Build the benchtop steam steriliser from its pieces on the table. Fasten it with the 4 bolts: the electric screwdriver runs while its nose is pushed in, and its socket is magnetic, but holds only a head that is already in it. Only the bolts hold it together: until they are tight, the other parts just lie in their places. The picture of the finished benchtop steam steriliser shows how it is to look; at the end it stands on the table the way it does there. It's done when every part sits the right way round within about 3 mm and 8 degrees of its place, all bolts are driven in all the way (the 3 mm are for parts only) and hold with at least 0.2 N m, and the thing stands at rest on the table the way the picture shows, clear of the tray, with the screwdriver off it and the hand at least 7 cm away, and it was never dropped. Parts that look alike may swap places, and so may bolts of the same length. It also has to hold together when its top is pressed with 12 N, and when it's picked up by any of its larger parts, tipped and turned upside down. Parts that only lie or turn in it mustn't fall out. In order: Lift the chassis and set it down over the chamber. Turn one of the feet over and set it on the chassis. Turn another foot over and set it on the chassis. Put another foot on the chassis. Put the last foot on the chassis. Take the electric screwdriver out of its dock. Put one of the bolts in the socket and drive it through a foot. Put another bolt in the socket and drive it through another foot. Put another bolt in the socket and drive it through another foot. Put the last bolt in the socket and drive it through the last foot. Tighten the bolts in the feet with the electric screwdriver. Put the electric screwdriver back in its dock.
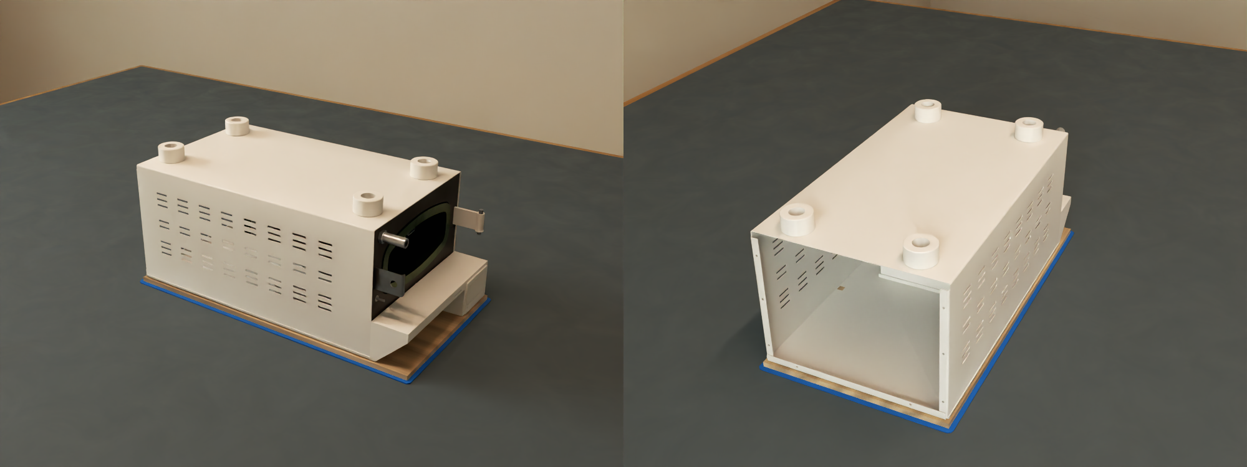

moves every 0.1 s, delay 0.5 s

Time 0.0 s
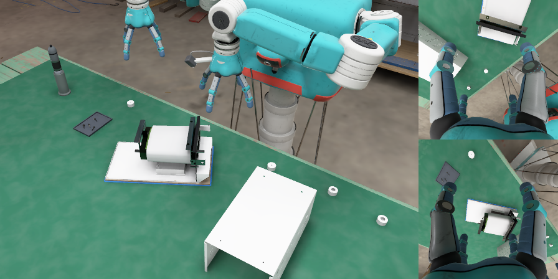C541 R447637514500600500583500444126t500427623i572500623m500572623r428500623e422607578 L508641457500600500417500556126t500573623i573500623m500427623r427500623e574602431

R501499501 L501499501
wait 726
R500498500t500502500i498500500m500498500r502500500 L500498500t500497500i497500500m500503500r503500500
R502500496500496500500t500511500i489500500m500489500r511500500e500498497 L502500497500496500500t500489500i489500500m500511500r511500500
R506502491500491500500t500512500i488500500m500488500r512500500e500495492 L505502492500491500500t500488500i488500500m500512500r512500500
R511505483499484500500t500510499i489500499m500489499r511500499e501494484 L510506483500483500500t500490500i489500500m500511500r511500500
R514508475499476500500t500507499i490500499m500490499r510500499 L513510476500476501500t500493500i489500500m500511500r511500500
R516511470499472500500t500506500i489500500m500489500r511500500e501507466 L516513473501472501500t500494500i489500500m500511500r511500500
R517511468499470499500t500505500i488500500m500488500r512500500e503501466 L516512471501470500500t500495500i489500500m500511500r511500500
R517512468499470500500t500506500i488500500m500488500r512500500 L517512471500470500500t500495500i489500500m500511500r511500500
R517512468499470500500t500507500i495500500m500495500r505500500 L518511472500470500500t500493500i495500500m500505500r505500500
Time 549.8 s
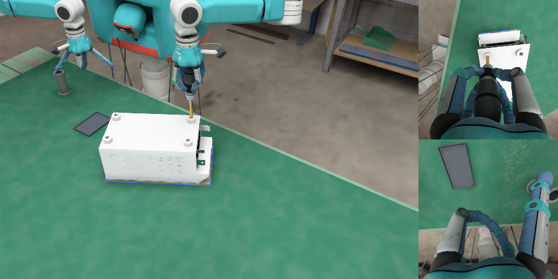C541 R388673542501600500489500599000t500495611i591500613m500505610r406500611e321622568 L484647477501600498560498420022t500517622i518500622m500482622r483500622e549604508

L496475501m501535474
L487476501m501535474
L477484501m501535474
L468492501m501535474
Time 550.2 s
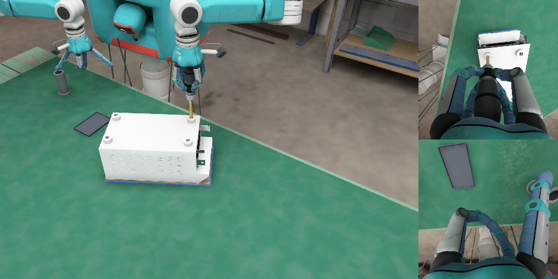C541 R388673542501600500489500599000t500495611i591500613m500505610r406500611e321623568 L484647477502600499560498420022t500517622i518500622m500482622r483500622e548603508

L462496502m501535474e468505476
L460498503m501535474e466498478
L460498503500500500500m501535474e466496481
L460498502m501535474e465492484
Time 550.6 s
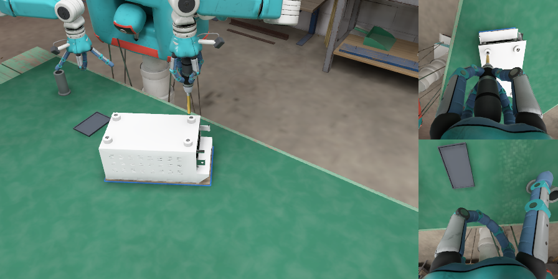C541 R388673542501600500489500599000t500495611i591500613m500505610r406500611e321622568 L480639477501600499560498420022t500517622i518500622m500482622r483500622e543604503

L460499502m501535474
L459497502500500500500m501535474e463493488
L460498503m501535474e464489491
L461497503m501535474
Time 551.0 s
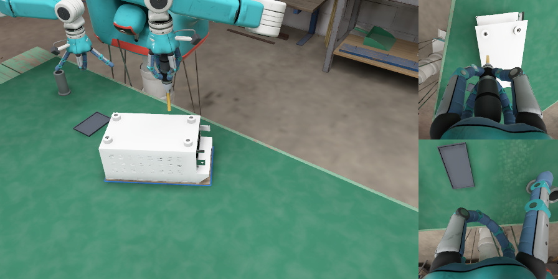C541 R388673541501600500489500599000t500495611i591500613m500505610r406500611e321622568 L463638478502600499560498420022t500517622i518500622m500482622r483500622e529604493

L462497502m501535474
L467502502m501535474
L474504502m501535474
L485505502m501535474
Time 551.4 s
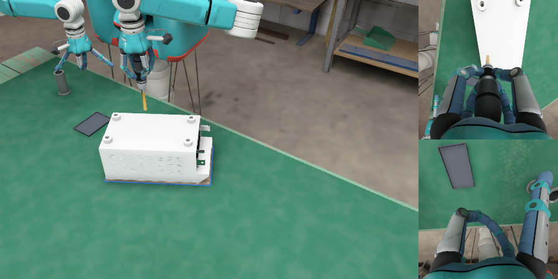C541 R388673542501600500489500599000t500495611i591500613m500505610r406500611e321622568 L443639478502600500560498420022t500517622i518500622m500482622r483500622e512601488

L494505502m501535474
Lm501535474
Li463500470m501535474
Lm501535474
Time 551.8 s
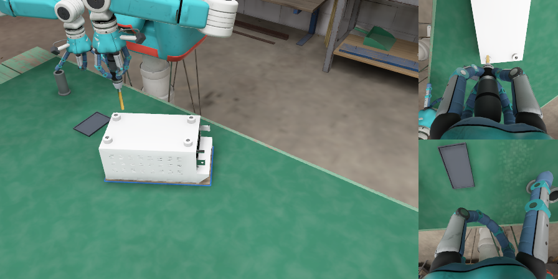C541 R388673542501600500489500599000t500495611i591500613m500505610r406500611e321622568 L430640479503600500560498420022t500517622i518500622m500482622r483500622e498601485

Lm501535474r535500474
Lm501535474
Lm501535474
L500498501m501535474
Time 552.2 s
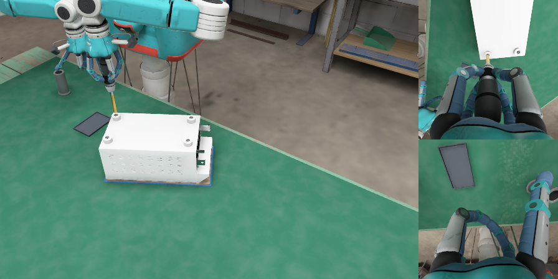C541 R388673542501600500489500599000t500495611i591500613m500505610r406500611e321622568 L427642479502600499560498420022t500517622i518500622m500482622r483500622e497602485

Lm501535474
Lm501535474
Lm501535474
Lm501535474
Lm501535474
Lm501535474
Lm501535474
Lm501535474
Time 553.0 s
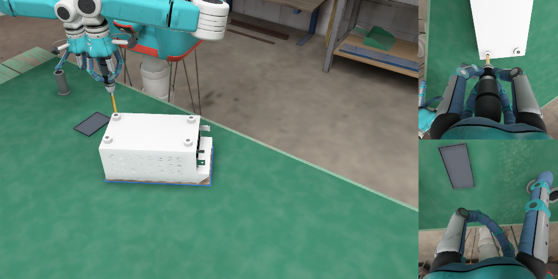C541 R388673542501600500489500599000t500495611i591500613m500505610r406500611e321622568 L427642479502600499560498420022t500517622i518500622m500482622r483500622e497602485

Lm501535474
L501500501m501535474
L501502501m501535474
L500505501m501535474
L500506501m502535474
L500505501m502535474
L500504501m502535474
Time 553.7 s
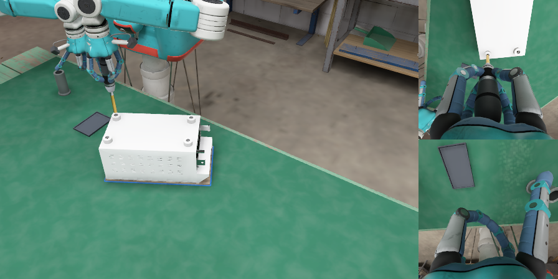C541 R388673542501600500489500599000t500495611i591500613m500505610r406500611e321622568 L427642479502600499560498420022t500517622i518500622m500482622r483500622e497602485

L500503502m502535474
L501502501m502535474
L501503501m502535474
L501503500m502535474
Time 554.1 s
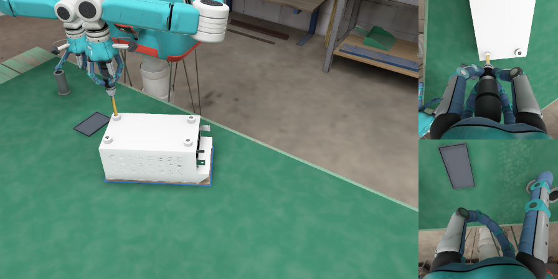C541 R388673542501600500489500599000t500495611i591500613m500505610r406500611e321622568 L427646479502600499560498420022t500517622i518500622m500482622r483500622e497604485

L501503500m502535474
L501504500m502535474
L501503501m502535474
L501503501m502535474
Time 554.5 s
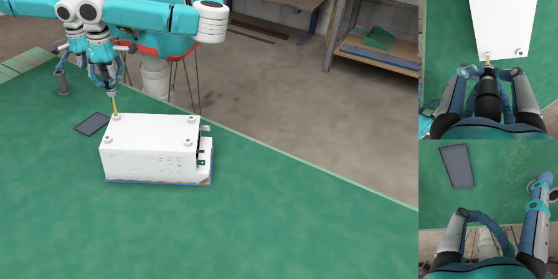C541 R388673542501600500489500599000t500495611i591500613m500505610r406500611e321622568 L427647479502600499560498420022t500517622i518500622m500482622r483500622e498604485

Lm502535474
Lm502535474
Lm502535474
Lm502535474
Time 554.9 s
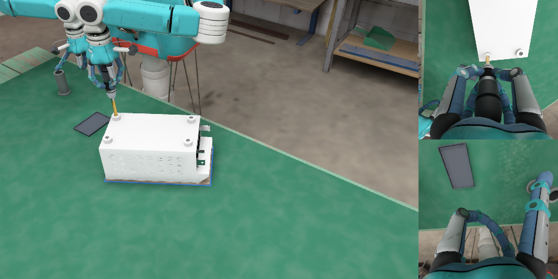C541 R388673542501600500489500599000t500495611i591500613m500505610r406500611e321622568 L427647479502600499560498420022t500517622i518500622m500482622r483500622e498605485

Lm502535474
Lm502535474
Lm502535474
Lm502535474
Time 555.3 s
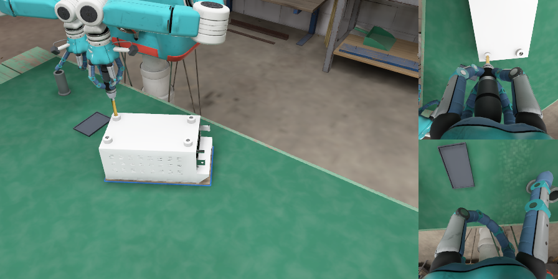C541 R388673542501600500489500599000t500495611i591500613m500505610r406500611e321622568 L427647479502600499560498420022t500517622i518500622m500482622r483500622e498605485

Lm502535474
Lm502535474
Lm502535474
Lm502535474
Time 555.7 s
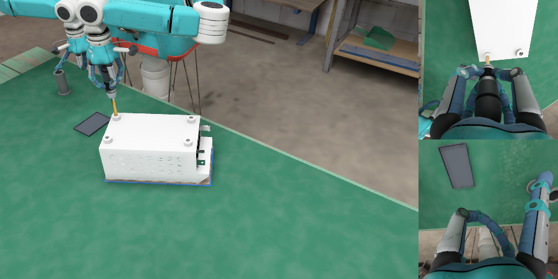C541 R388673542501600500489500599000t500495611i591500613m500505610r406500611e321622568 L427647479502600499560498420022t500517622i518500622m500482622r483500622e498605485

L501498501m502535474
L501492500m502535474
L501484498501499500500m502535474
L500475495500498500500m502535474
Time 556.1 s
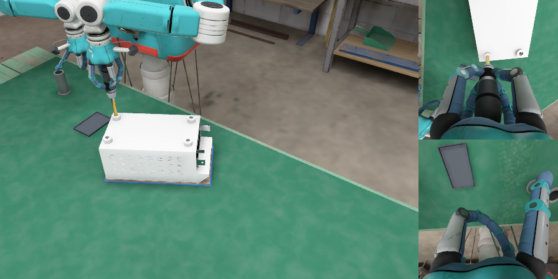C541 R388673542501600500489500599000t500495611i591500613m500505610r406500611e321622568 L427647479502600499560498420022t500517622i518500622m500482622r483500622e498605485

L500476486500494500500m502535474
L499484474500489500500m502535474
L499493463499485500500m502535474
L498497458499483500500m502535474r535501474
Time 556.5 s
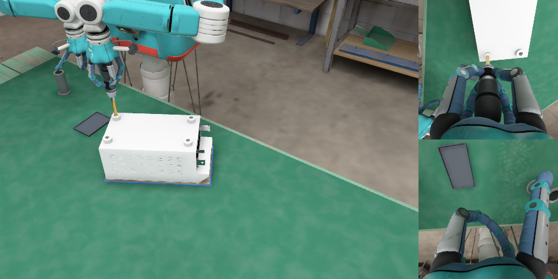C541 R388673541501600500489500599000t500495611i591500613m500505610r406500611e321622568 L427643478502600500560499420022t500517622i518500622m500482622r483500622e497604485

L499501462500485500500m502535474r535501474
L500504470499488501500m502535474r535501474
L500506482499492501500m502535474r535501474
L500505492m502535474r535501474
